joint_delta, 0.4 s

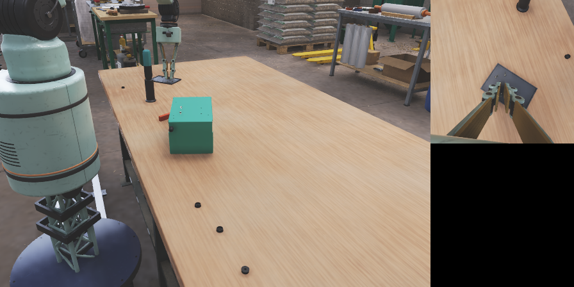R joints -9 59 87 -5 48 -15, 820 105 29, -23 -10 -97, -46 89 2, 11. Torso joints 155. Base. Camera -607 -960 538, 78 43 -46, 48 -88 0

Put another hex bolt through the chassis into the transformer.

R500500499500500500496 B500500500
